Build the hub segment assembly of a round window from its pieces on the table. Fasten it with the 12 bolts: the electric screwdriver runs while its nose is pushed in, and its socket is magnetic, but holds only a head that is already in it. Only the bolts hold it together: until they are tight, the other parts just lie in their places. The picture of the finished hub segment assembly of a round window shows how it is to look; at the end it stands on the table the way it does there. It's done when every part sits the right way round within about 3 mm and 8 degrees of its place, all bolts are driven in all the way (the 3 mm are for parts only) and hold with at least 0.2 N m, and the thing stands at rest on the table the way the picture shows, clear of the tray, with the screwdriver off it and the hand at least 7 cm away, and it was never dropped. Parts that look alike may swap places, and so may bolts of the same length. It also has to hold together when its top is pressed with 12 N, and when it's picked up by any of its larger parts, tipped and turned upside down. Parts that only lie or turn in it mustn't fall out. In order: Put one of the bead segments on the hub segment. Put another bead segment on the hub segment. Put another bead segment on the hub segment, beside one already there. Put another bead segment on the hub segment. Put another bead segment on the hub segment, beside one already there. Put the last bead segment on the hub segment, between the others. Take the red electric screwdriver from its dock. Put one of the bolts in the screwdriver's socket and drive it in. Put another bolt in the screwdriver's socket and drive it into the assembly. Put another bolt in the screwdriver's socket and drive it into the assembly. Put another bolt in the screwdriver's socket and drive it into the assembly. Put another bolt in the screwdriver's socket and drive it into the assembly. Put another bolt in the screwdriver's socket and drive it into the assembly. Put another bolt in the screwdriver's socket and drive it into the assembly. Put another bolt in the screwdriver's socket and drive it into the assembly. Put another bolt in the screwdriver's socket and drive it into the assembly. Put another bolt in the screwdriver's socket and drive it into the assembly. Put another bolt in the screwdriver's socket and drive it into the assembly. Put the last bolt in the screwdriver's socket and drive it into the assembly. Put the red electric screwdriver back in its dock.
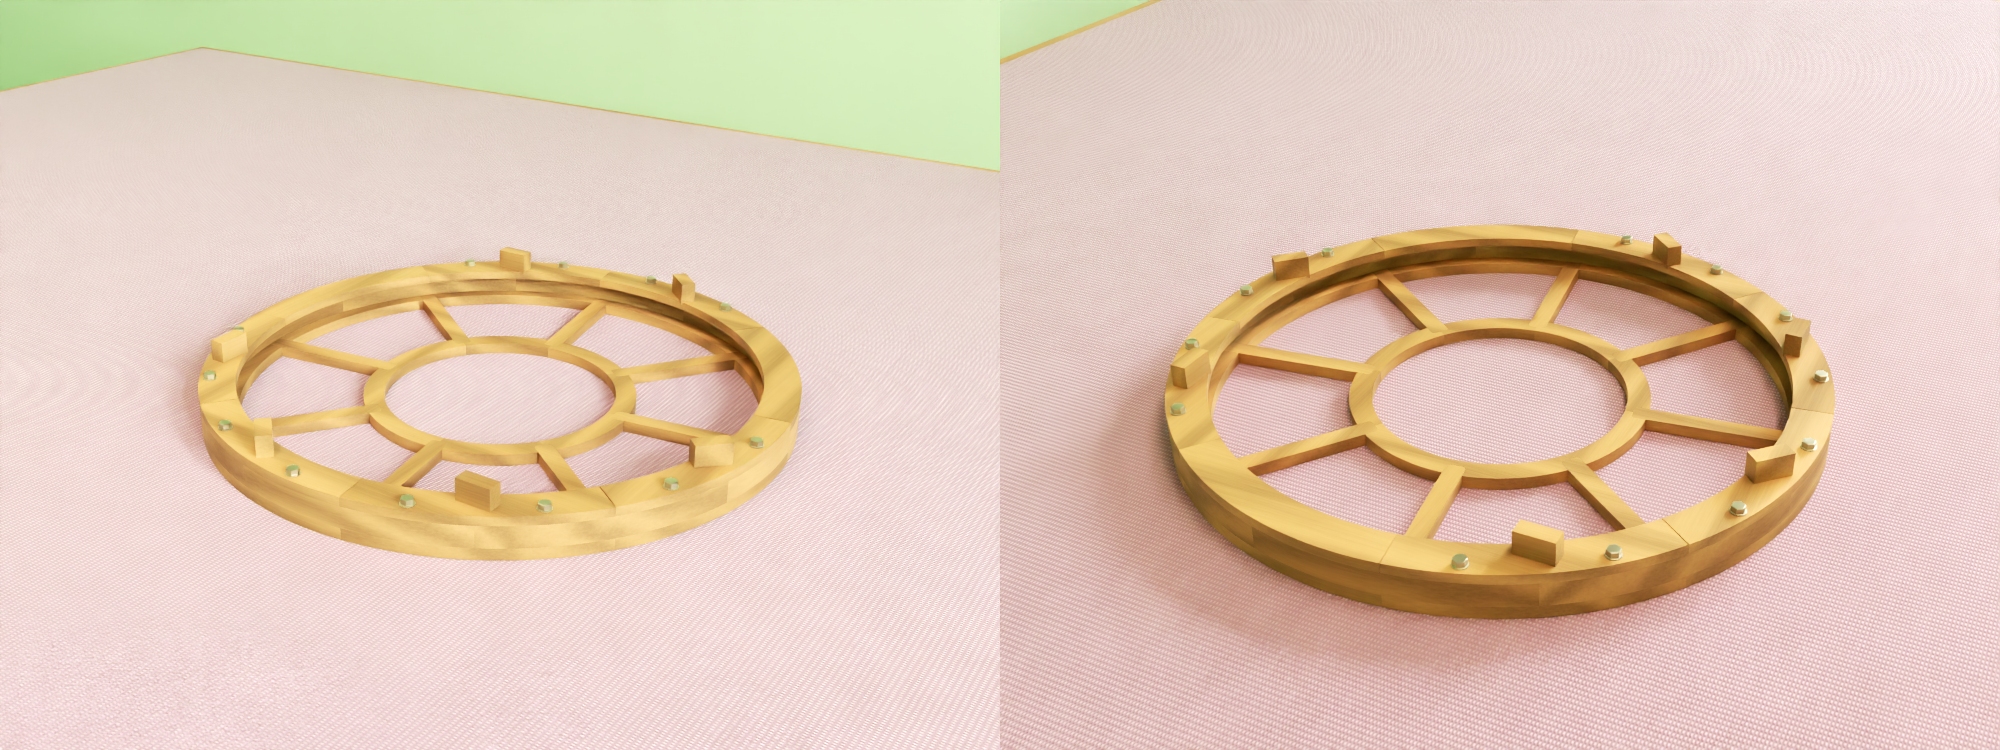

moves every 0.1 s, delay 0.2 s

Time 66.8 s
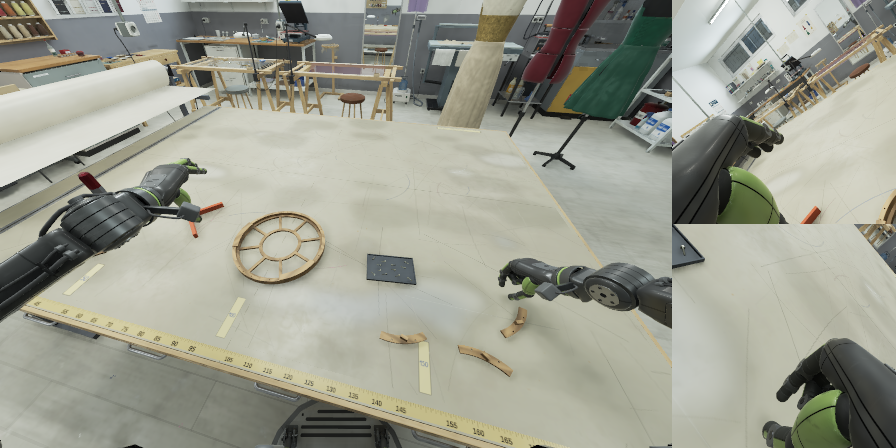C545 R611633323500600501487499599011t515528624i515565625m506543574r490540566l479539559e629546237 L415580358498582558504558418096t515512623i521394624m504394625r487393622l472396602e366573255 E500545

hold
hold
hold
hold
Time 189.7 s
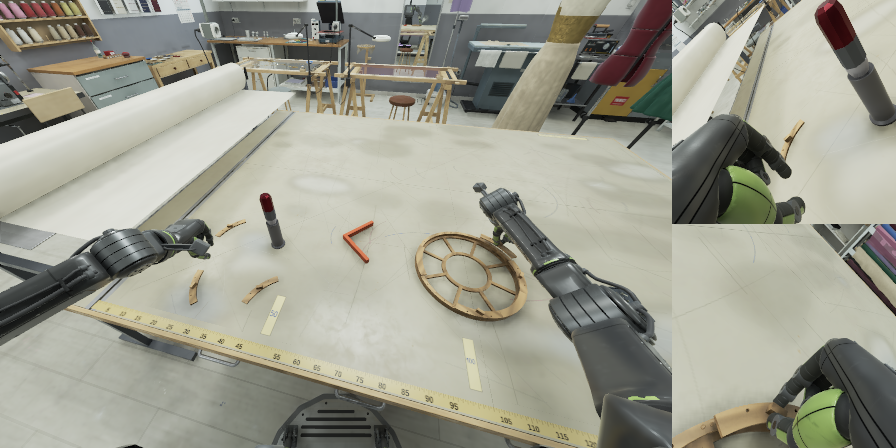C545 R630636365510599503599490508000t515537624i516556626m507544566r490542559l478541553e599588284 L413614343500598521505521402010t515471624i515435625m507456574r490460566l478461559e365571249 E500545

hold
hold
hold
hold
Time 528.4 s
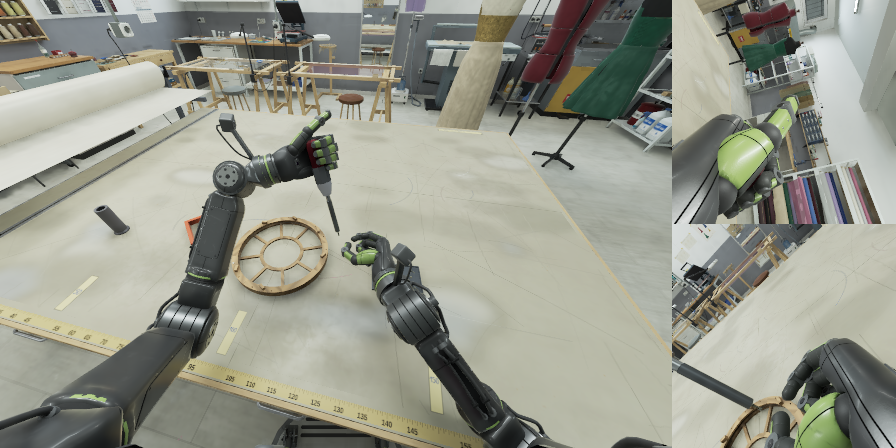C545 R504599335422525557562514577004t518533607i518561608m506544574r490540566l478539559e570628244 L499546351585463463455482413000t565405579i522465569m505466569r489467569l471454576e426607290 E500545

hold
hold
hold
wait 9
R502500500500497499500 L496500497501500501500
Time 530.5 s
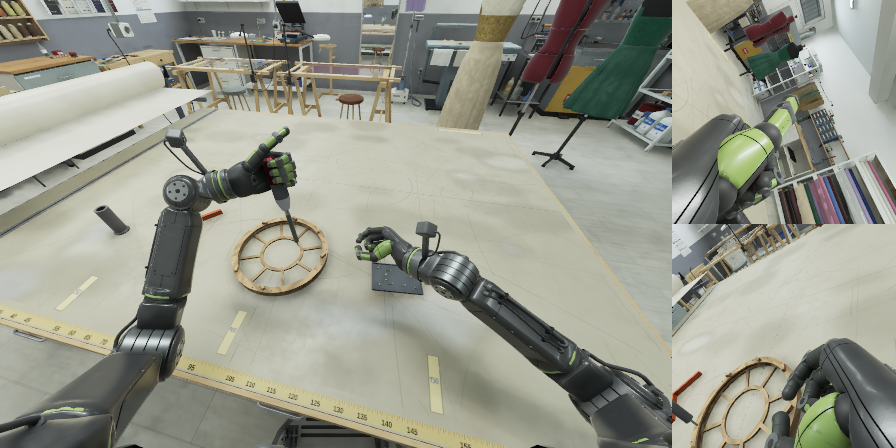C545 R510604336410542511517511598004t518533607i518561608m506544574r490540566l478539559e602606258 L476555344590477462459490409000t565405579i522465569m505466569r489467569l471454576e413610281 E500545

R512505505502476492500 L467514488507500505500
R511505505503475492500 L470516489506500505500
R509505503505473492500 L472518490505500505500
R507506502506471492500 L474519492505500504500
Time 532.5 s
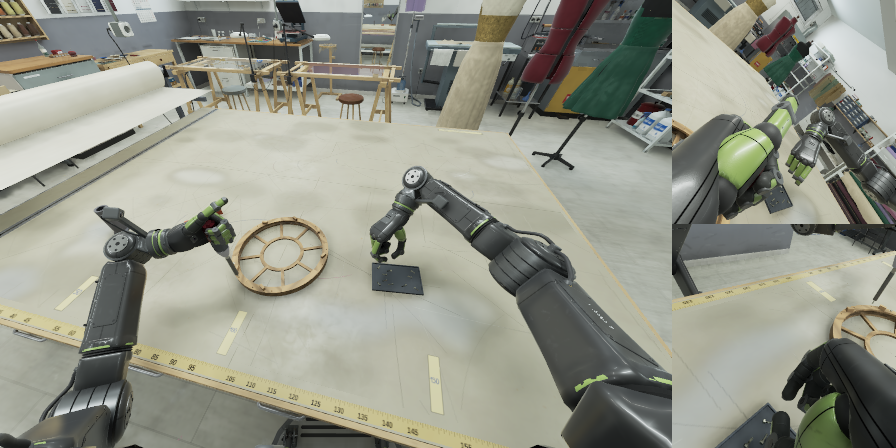C545 R534624340513592464408498461004t518533607i518561608m506544574r490540566l478539559e579580302 L440591333593500462462503407000t565405579i522465568m505467569r489467569l471454576e400615258 E500545

R515515498506470508500
R515514498506470508500e497493504
R514515498505471509500
R514515500504471510500e496496503
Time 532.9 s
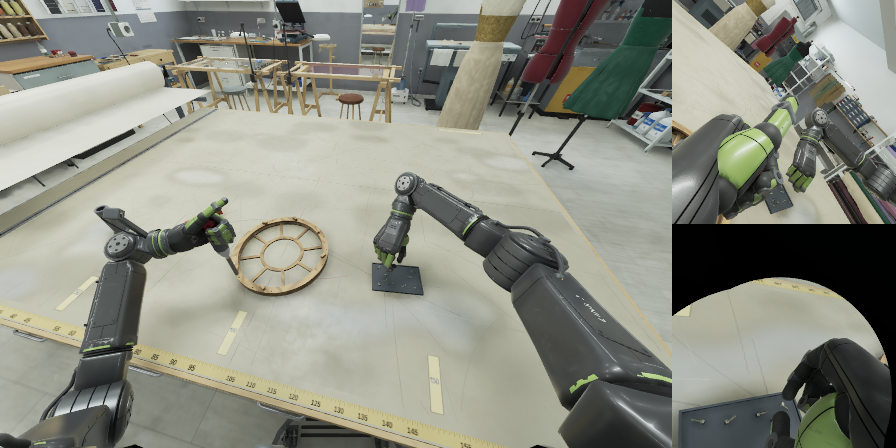C545 R540631340515597481435495424004t518533607i518561608m506544574r490540566l478539559e576578304 L440591333593501462462503407000t565405579i522465568m505467569r489467569l471454576e400615258 E500545

R514516499502470510500e495495504
R515515500501470510500
R513512500501475509500
R510509499500481507500
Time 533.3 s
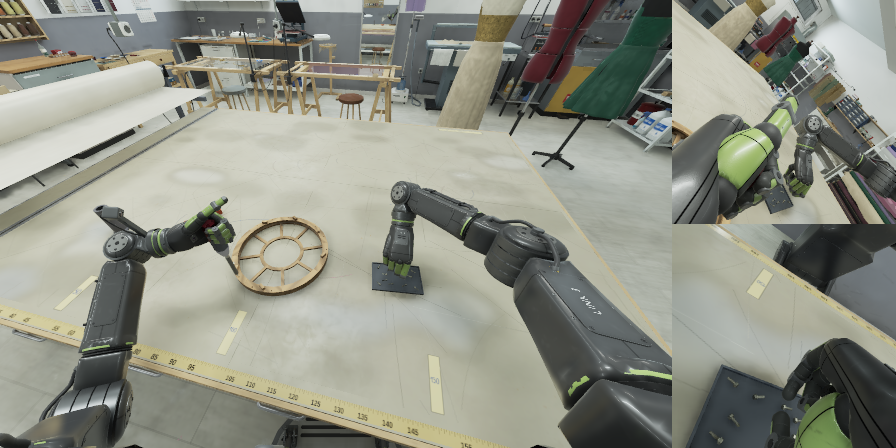C545 R545638340507599491476493403004t518533607i518561608m506544574r490540566l478539559e575575305 L440590334593501462462503407000t565405579i522465568m505467569r489467569l471454576e399615258 E500545

R507506499500488504500
R503502499500495501500
R500499499500499500500
hold
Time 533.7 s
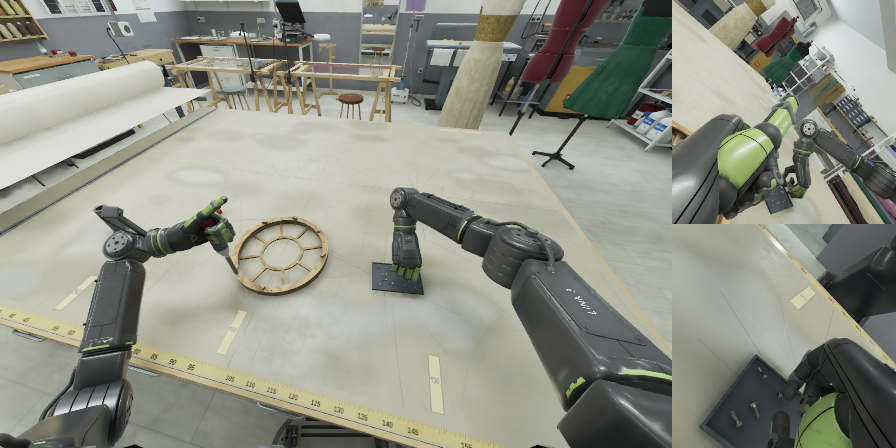C545 R549642341500600492501492400004t518533607i518561608m506544574r490540566l478539559e574576305 L440590334593501462462503407000t565405579i522465568m505467569r489467569l471454576e399615259 E500545

hold
R501499499
hold
hold
hold
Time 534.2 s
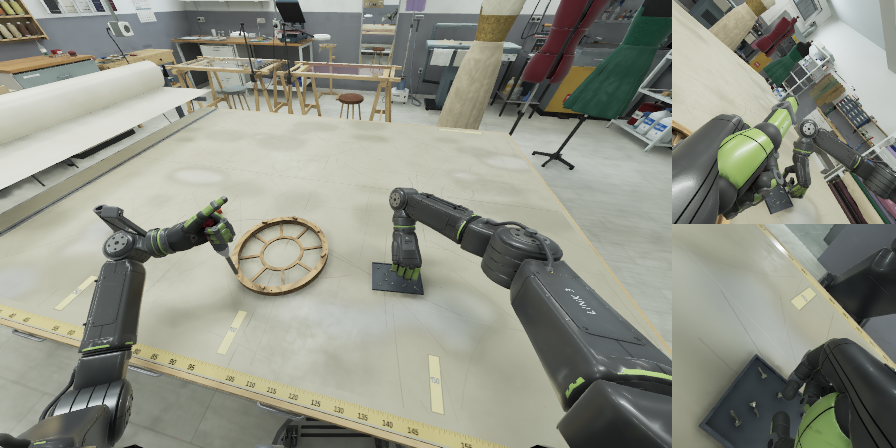C545 R549642341501600492501492400004t518533607i518561608m506544574r490540566l478539559e574576305 L440590334593501462462503407000t565405579i522465568m505467569r489467569l471454576e399615259 E500545

hold
hold
hold
hold
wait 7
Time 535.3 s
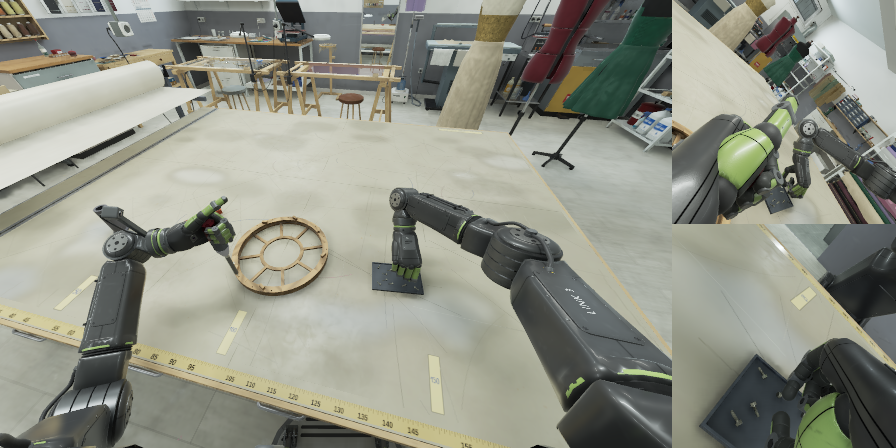C545 R549642341501600492501492400004t518533607i518561608m506544574r490540566l478539559e574576305 L440590334593501462462503407000t565405579i522465568m505467569r489467569l471454576e399615259 E500545

hold
hold
hold
hold
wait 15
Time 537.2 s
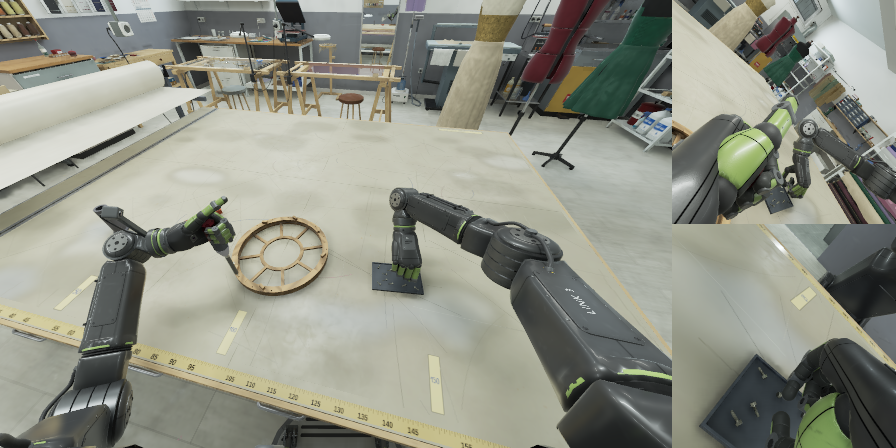C545 R549642341501600492501492400004t518533607i518561608m506544574r490540566l478539559e574576305 L440590334593501462462503407000t565405579i522465568m505467569r489467569l471454576e399615259 E500545

hold
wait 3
L501499499
L501502499
L501504499
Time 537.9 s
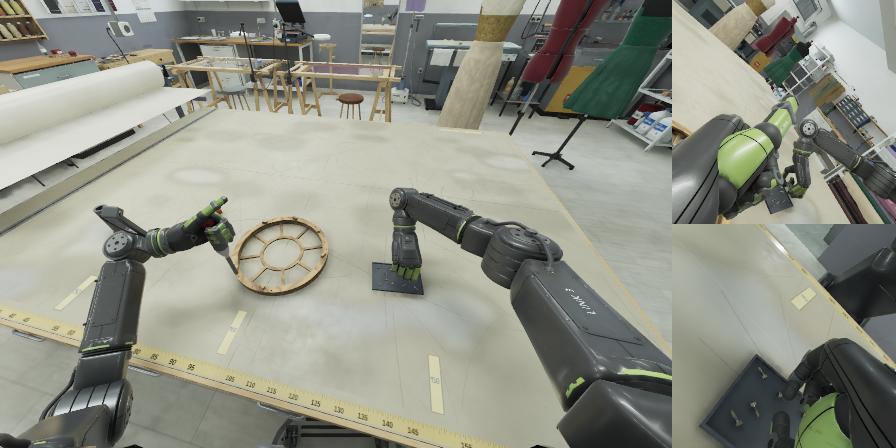C545 R549642341501600492501492400004t518533607i518561608m506544574r490540566l478539559e574576305 L440590334593501462462503407000t565405579i522465568m505467569r489467569l471454576e399615259 E500545

L501503499
L501501499
L501500500
L500500500
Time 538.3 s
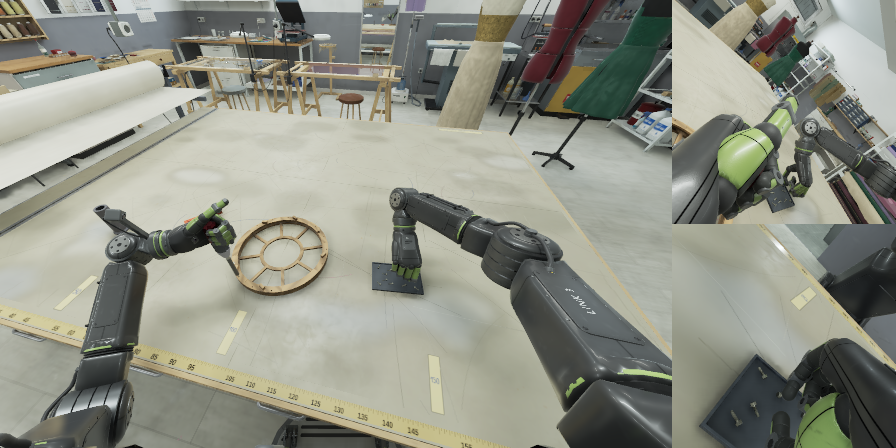C545 R549642341501600492501492400004t518533607i518561608m506544574r490540566l478539559e574576305 L440592334593501462462503407000t565405579i522465568m505467569r489467569l471454576e400615258 E500545

L500500500
L501500499
L501501499
L501502499
L501502499
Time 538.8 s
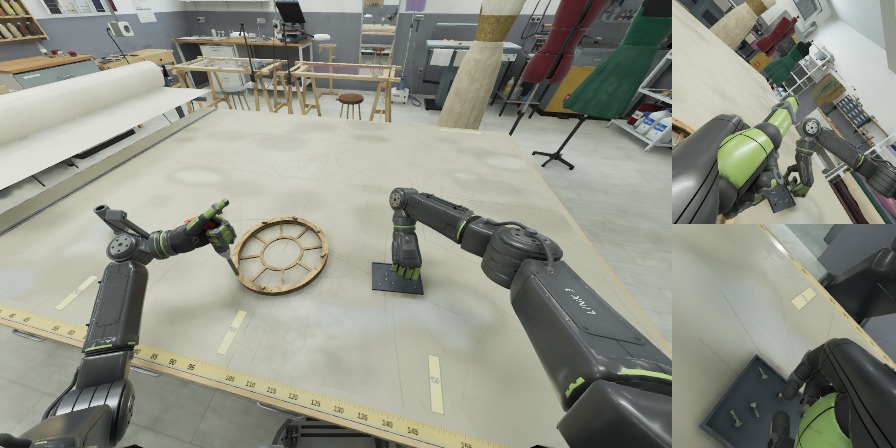C545 R549642341501600492501492400004t518533607i518561608m506544574r490540566l478539559e574576305 L439593334593501462462504407000t565405579i522465568m505467569r489467569l471454576e400615259 E500545

L501503499
hold
hold
L500501499
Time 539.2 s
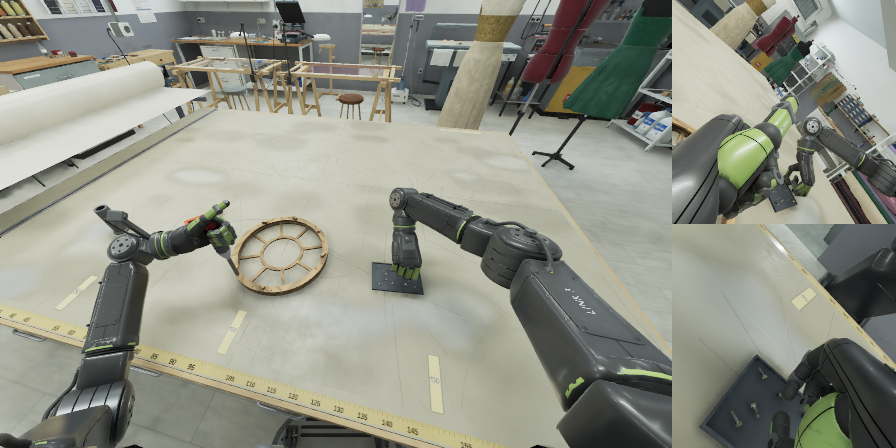C545 R549642341501600492501492400004t518533607i518561608m506544574r490540566l478539559e574576306 L440593334593502462462504407000t565405579i522465568m505467569r489467569l471454576e400615259 E500545

hold
hold
hold
hold
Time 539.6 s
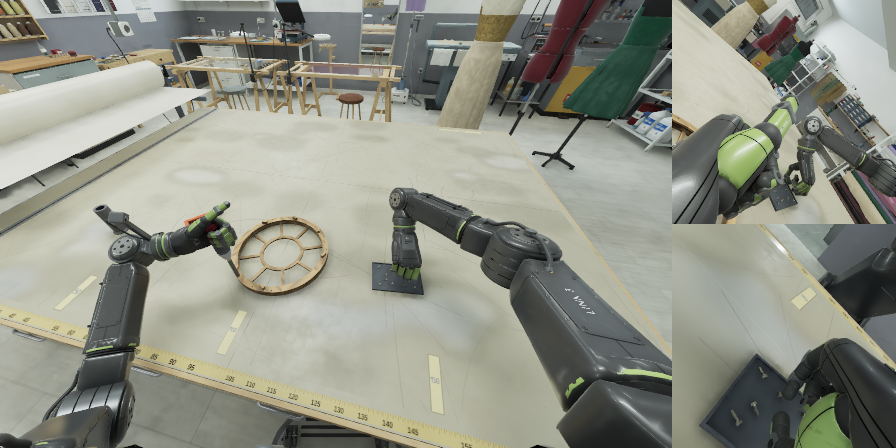C545 R549642341501600492501492400004t518533607i518561608m506544574r490540566l478539559e574576305 L440594334593501462462503407000t565405579i522465568m505467569r489467569l471454576e400616258 E500545

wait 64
L501500499
L501503499
L501504499
L501505499
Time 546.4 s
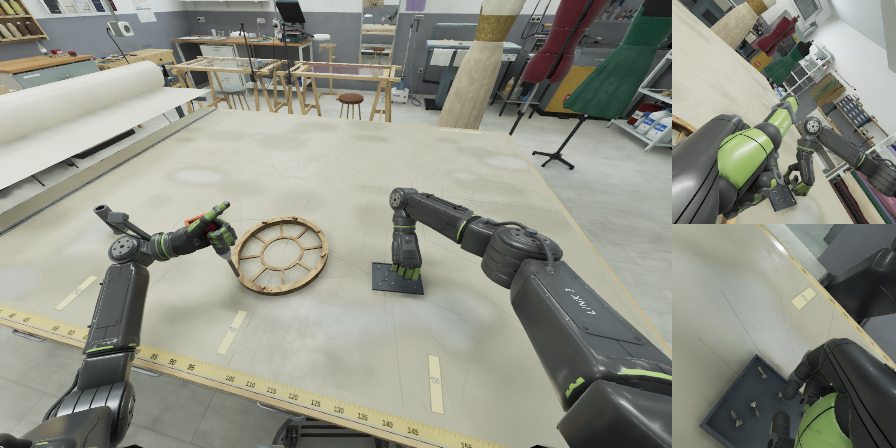C545 R549642341501600492501492400004t518533607i518561608m506544574r490540566l478539559e574576305 L440594334593501462462503407000t565405579i522465568m505467569r489467569l471454576e400616258 E500545

L501505499
hold
hold
L500504500
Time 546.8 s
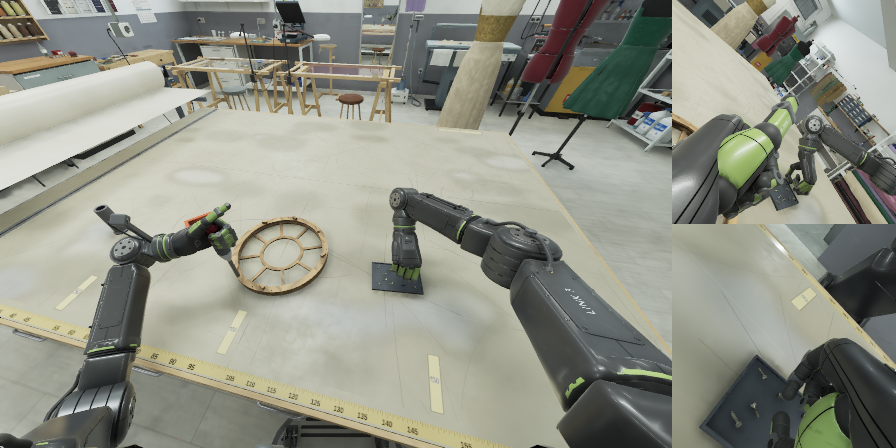C545 R549642341500600492501492400004t518533607i518561608m506544574r490540566l478539559e574576306 L440595334593502462462504407000t565405579i522465568m505467569r489467569l471454576e400616258 E500545

hold
hold
L500504499
hold
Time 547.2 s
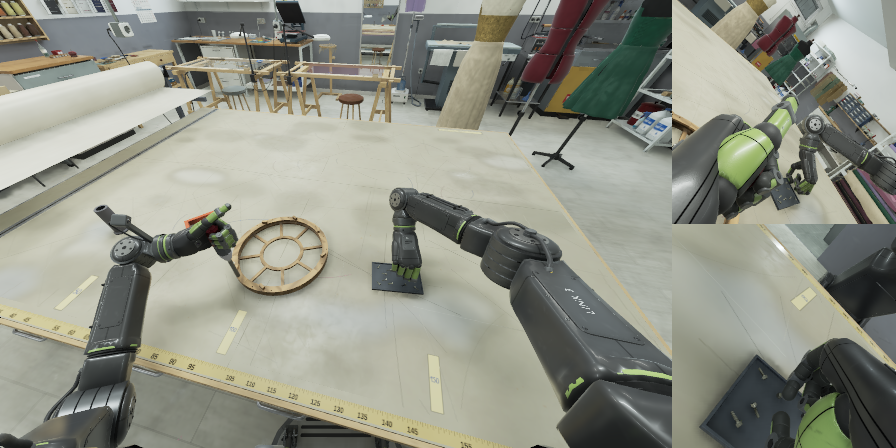C545 R549642341500600492501492400004t518533607i518561608m506544574r490540566l478539559e573576306 L440596334593502462462504407000t565405579i522465568m505467569r489467569l471454576e400616259 E500545

hold
L500504500
hold
L500504499
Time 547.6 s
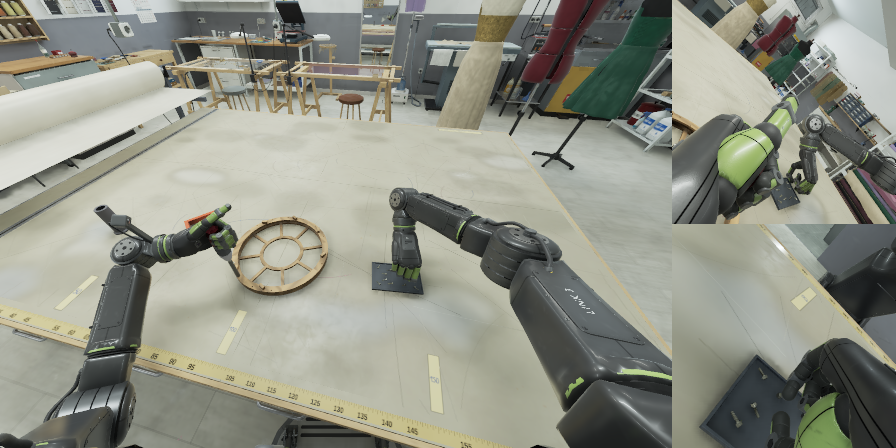C545 R549642341500600492501492400004t518533607i518561608m506544574r490540566l478539559e573576306 L440596334593502462462504407000t565405579i522465568m505467569r489467569l471454576e400616258 E500545

hold
hold
L499505500
hold
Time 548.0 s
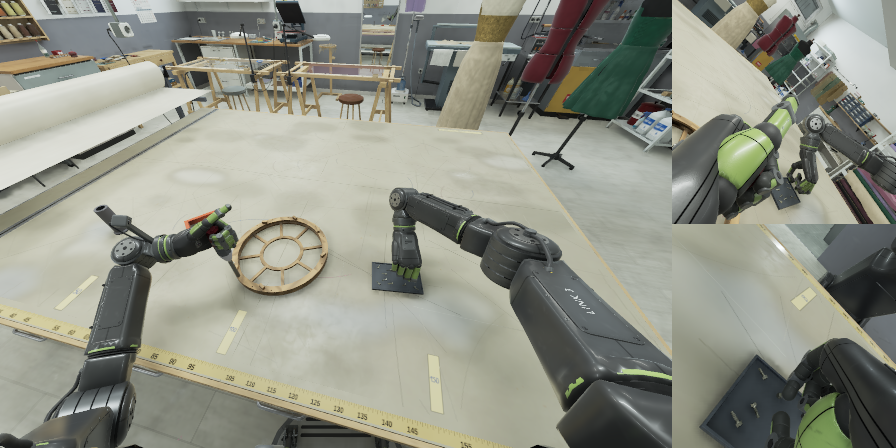C545 R549642341500600492501492400004t518533607i518561608m506544574r490540566l478539559e573576306 L440596334593502462462504407000t565405579i522465568m505467569r489467569l471454576e400616258 E500545

hold
L500504500
hold
hold
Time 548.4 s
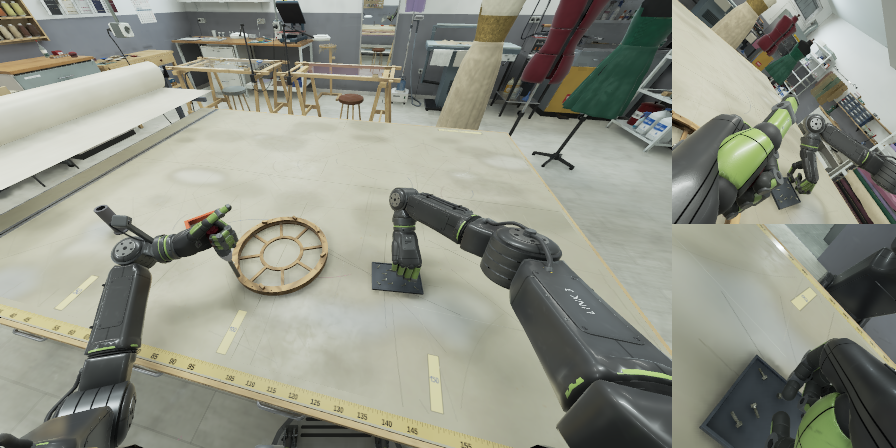C545 R549642341500600492501492400004t518533607i518561608m506544574r490540566l478539559e573576306 L439596334593502462462504407000t565405579i522465568m505467569r489467569l471454576e400616259 E500545

L500504499
hold
hold
hold
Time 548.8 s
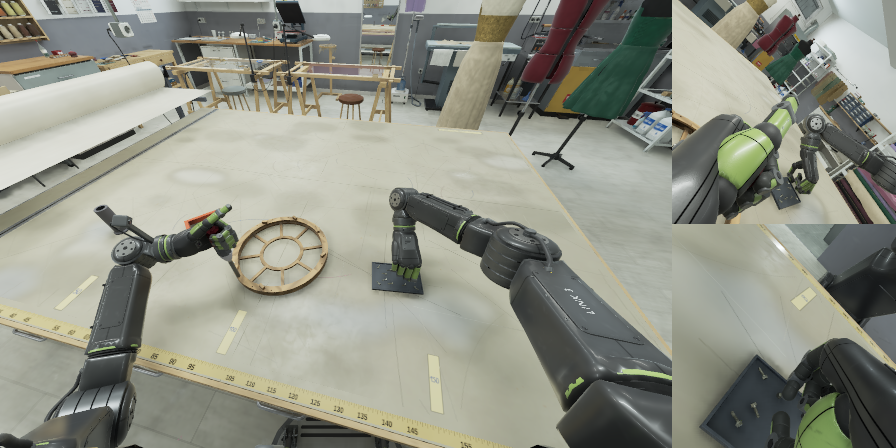C545 R549642341500600492501492400004t518533607i518561608m506544574r490540566l478539559e573576306 L440597334593502462462504407000t565405579i522465568m505467569r489467569l471454576e400616258 E500545

L499505499
hold
L500504500
L500504500
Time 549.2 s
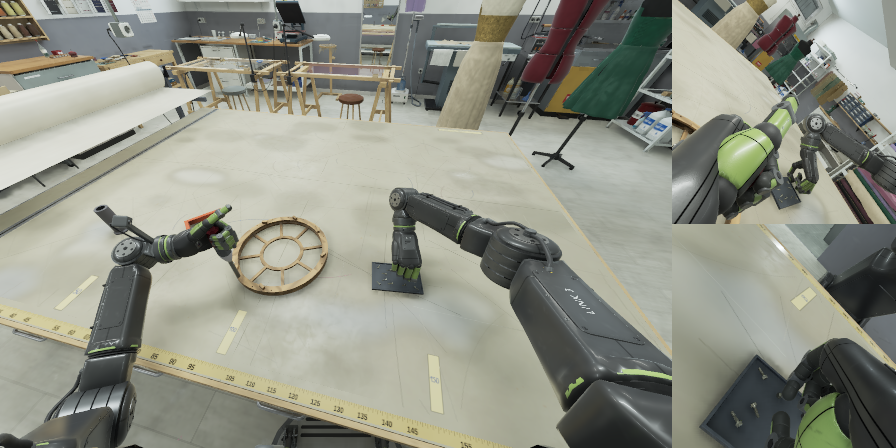C545 R549642341500600492501492400004t518533607i518561608m506544574r490540566l478539559e573576306 L440597334593502462462504407000t565405579i522465568m505467569r489467569l471454576e400616258 E500545

hold
hold
L500505499
hold
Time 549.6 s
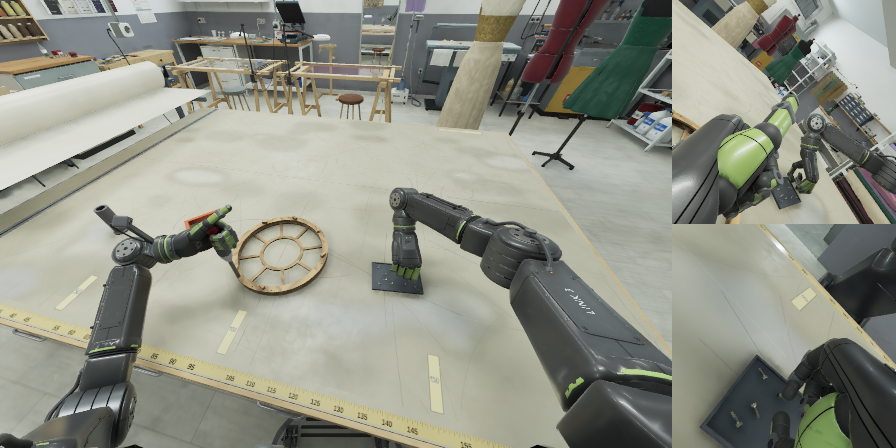C545 R549642341500600492501492400004t518533607i518561608m506544574r490540566l478539559e573576306 L440597334593502462462504407000t565405579i522465568m505467568r489467569l471454576e400616258 E500545

hold
L499504500
hold
hold
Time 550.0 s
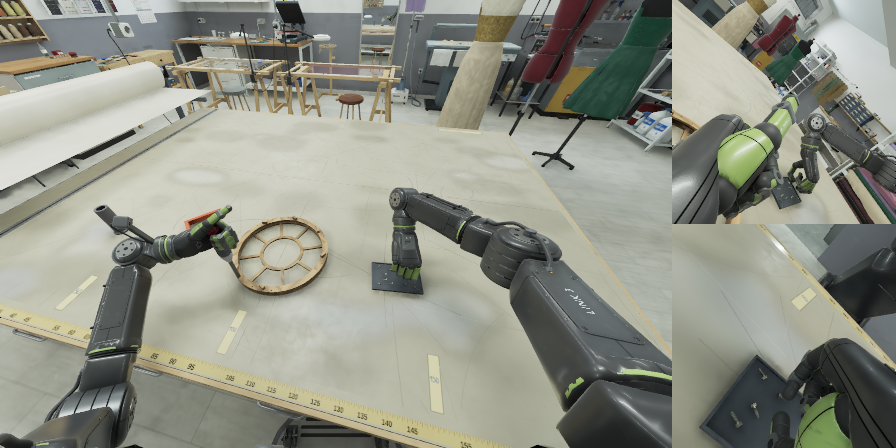C545 R549642341500600492501492400004t518533607i518561608m506544574r490540566l478539559e573576306 L440597334593502462462504407000t565405579i522465568m505467568r489467569l471454576e400616258 E500545

L500505499
hold
hold
hold
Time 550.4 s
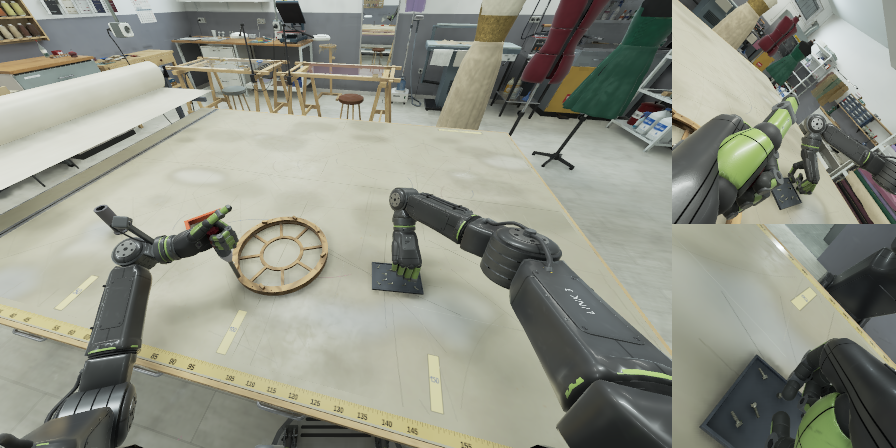C545 R549642341500600492501492400004t518533607i518561608m506544574r490540566l478539559e573576306 L439597334593502463463504407000t565405579i522465568m505467569r489467569l471454576e400616258 E500545

hold
hold
hold
hold
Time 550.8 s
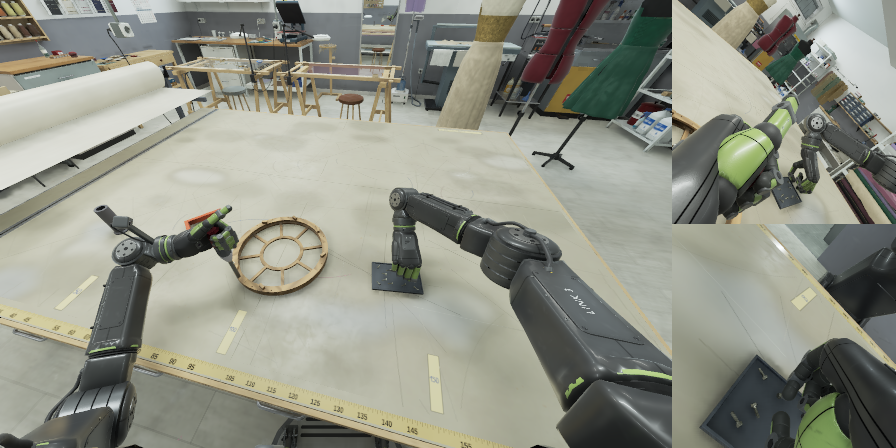C545 R549642341500600492501492400004t518533607i518561608m506544574r490540566l478539559e573576306 L440597334593503462462504407000t565405579i522465568m505467569r489467569l471454576e400616258 E500545

Le509503502
hold
L500504500
hold
